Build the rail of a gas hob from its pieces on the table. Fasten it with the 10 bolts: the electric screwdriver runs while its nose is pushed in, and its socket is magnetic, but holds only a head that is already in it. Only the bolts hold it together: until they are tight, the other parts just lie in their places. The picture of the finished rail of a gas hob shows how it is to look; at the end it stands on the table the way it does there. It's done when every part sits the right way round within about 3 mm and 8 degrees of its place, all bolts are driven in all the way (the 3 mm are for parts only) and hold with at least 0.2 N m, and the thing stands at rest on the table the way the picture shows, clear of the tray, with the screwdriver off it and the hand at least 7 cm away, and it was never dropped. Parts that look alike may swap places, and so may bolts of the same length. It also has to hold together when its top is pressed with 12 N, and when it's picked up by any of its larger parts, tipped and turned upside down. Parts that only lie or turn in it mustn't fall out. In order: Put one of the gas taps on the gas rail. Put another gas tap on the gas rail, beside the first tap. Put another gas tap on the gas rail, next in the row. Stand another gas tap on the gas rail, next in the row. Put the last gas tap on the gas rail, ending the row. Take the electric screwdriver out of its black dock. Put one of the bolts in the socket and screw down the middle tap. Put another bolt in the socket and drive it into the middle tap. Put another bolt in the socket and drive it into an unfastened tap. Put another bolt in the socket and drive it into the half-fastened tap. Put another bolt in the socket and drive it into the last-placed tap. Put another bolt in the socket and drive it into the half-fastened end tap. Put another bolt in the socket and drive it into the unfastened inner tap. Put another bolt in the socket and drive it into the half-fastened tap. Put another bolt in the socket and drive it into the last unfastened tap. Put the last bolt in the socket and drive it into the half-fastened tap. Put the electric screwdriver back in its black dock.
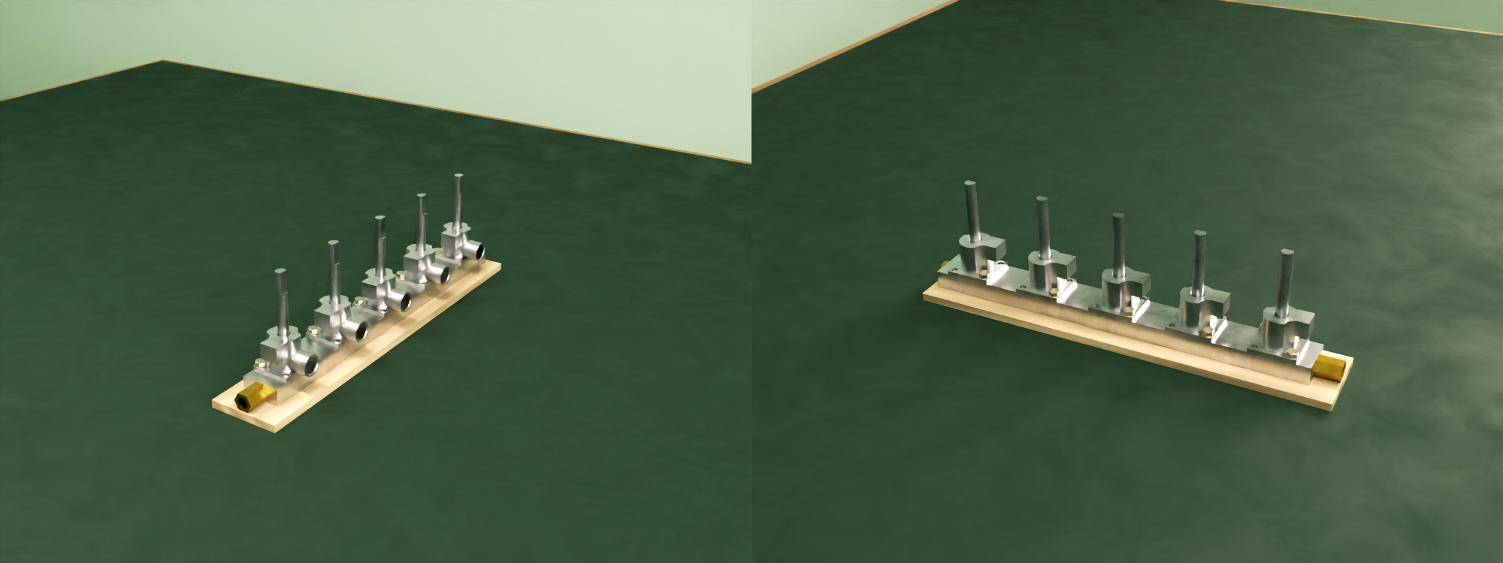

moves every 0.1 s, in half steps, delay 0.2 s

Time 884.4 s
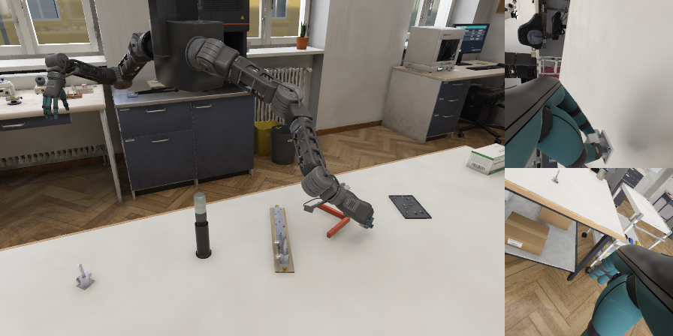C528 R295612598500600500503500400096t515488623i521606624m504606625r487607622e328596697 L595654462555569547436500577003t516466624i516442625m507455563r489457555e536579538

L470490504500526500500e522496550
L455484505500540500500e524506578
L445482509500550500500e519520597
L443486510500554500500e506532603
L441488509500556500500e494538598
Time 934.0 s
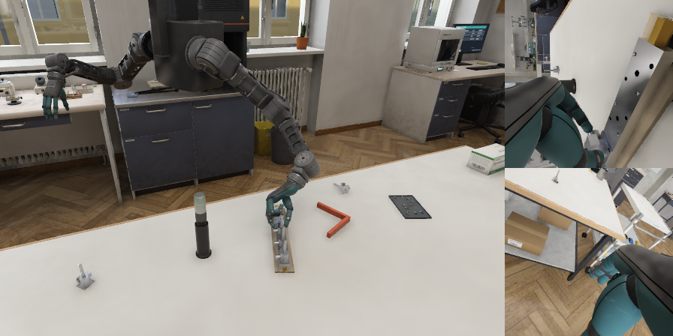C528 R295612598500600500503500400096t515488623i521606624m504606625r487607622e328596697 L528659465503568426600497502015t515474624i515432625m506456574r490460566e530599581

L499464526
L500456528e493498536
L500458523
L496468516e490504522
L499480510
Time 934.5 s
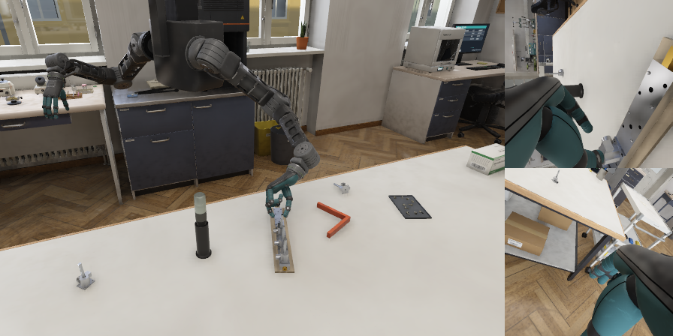C528 R295612598500600500503500400096t515488623i521606624m504606625r487607622e328596697 L528649471503568426600497502015t515474624i515432625m506456574r490460566e530597589

hold
L501498502
hold
hold
hold
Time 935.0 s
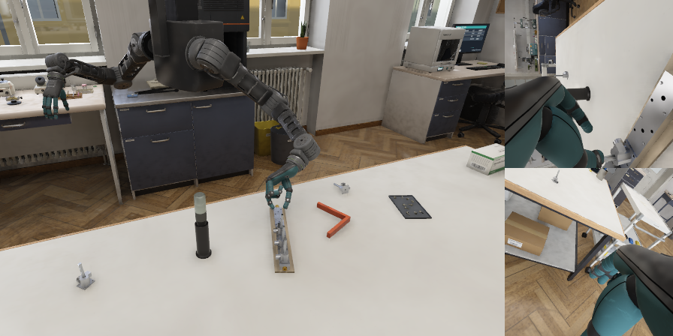C528 R295612598500600500503500400096t515488623i521606624m504606625r487607622e328596697 L528647473503568426600497502015t515474624i515432625m506456574r490460566e529598591

hold
B499499504
B498496517
B497492534
B495488550
B493485560
B492484565
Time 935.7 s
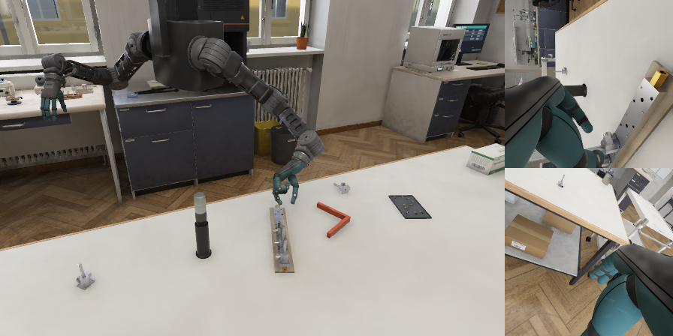C528 R296612589500600500512500401096t515488623i521606624m504606625r487607622e321596690 L539647485510568427599497511015t515474624i515432625m506456574r490460566e530598603

B491485564
B491487556
B493490543
L499500498 B496494527
hold
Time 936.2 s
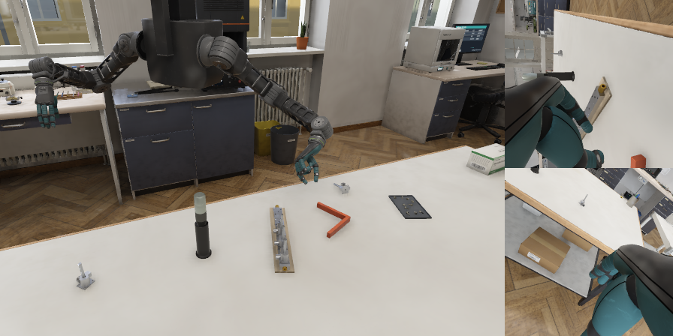C528 R303612570500600500533500406096t515488623i521606624m504606625r487607622e305596673 L563647520525568431595497532015t515474624i515432625m506456574r490460566e528598633

hold
hold
hold
hold
hold
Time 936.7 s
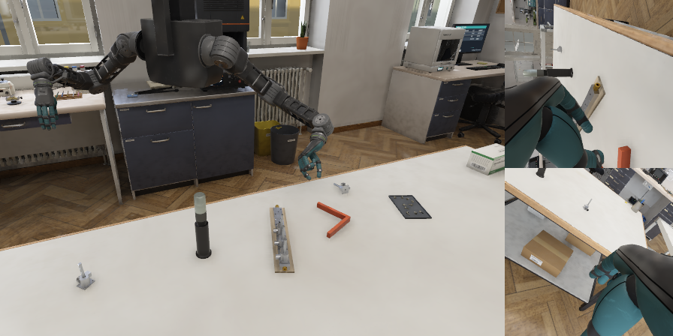C528 R304612568500600500535500406096t515488623i521606624m504606625r487607622e304596672 L564647523526568431594497534015t515474624i515432625m506456574r490460566e528598635

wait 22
L501500502t500502500i500499500
L509502508
L523506519500498500500
L542510533498496501500
L562512543498496501500
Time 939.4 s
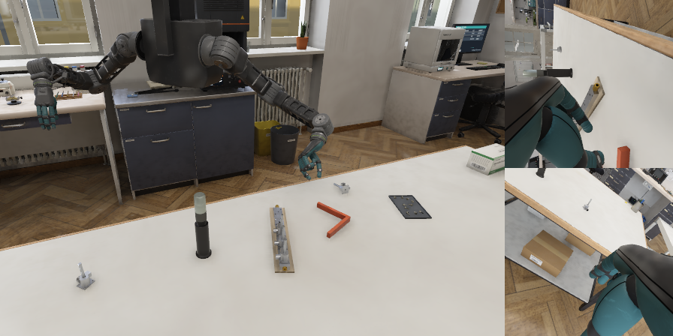C528 R304612568500600500535500406096t515488623i521606624m504606625r487607622e304596672 L567647525527568431594497534017t515475624i515431626m506456574r490460566e528598635

L573516550498496501500
L578520552498494501500
L572520553498494501500
L563516549498494501500e515492489
L549510536498496501500
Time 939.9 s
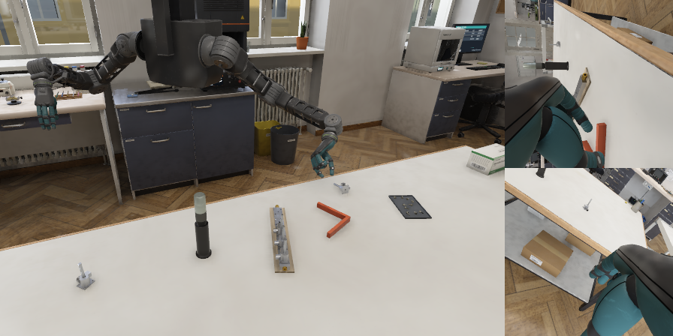C528 R304612568500600500535500406096t515488623i521606624m504606625r487607622e304596672 L584651537529567431593499538017t515476624i515431626m506456574r490460566e529598633

L534508522
L517506509500498500500
L504502502
hold
hold
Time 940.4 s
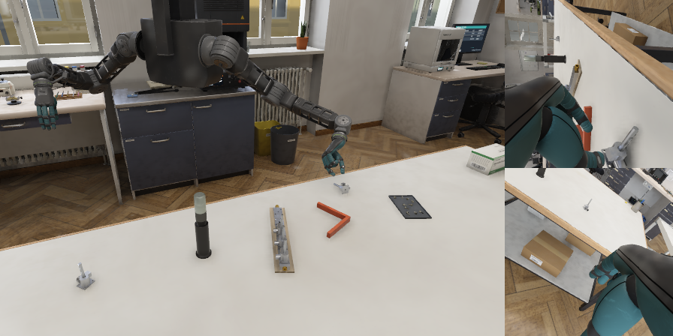C528 R304612568500600500535500406096t515488623i521606624m504606625r487607622e304596672 L593654543530566431592500540017t515476624i515431626m506456574r490460566e531597631

hold
hold
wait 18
L503504498
L505510493
L508516486500502500500
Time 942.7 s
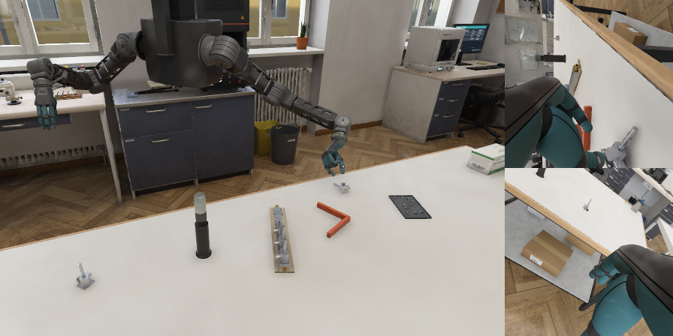C528 R304612568500600500535500406096t515488623i521606624m504606625r487607622e304596672 L593654543530566431592500540017t515476624i515431626m506456574r490460566e532597631

L511524480500504500500
L514526476
L513522479
L511518482
L507516484
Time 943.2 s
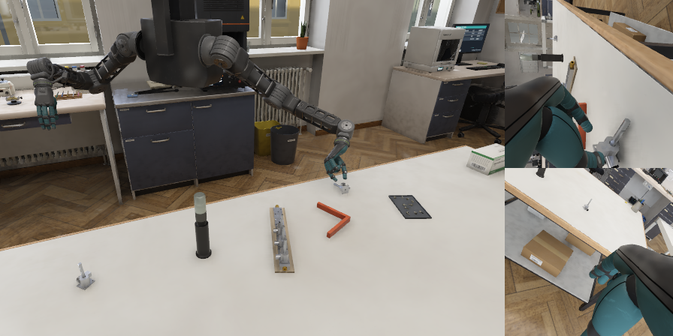C528 R304612568500600500535500406096t515488623i521606624m504606625r487607622e304596672 L596659539529566431592500538017t515476624i515431626m506456574r490460566e535598622

L505512488
L502508492
L502504496
L501502497
hold
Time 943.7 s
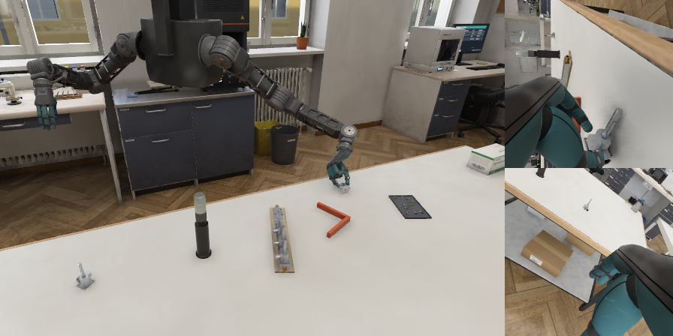C528 R304612568500600500535500406096t515488623i521606624m504606625r487607622e304596672 L597662535529566431592500539017t515476624i515431626m506456574r490460566e536599618

hold
Lt500495500i500506500
hold
Li500506500
Lt500501500i501506500
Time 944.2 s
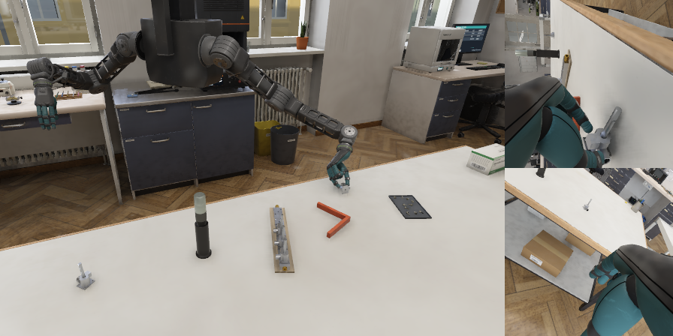C528 R304612568500600500535500406096t515488623i521606624m504606625r487607622e304596672 L597662535529566431592500539012t515473624i515435626m506456574r490460566e536599618

Lt500502500i501506500
Li501506500
Li500507500
L501494502i500507499
L501486502t500499500i501505499
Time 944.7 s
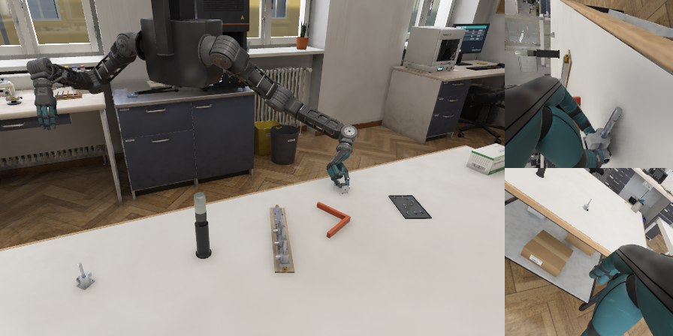C528 R304612568500600500535500406096t515488623i521606624m504606625r487607622e304596672 L597662535529566431592500539010t515474624i516442627m506456574r490460566e536599618

L501470502t501491499i502509497m500500499r500500499
L501456502t501484497i502513495m500500497r500500497
L501458502t502482495i503516493
L502470499t501487496i502512495m500500497r500500497e506486515
L500502500m500500497r500500497
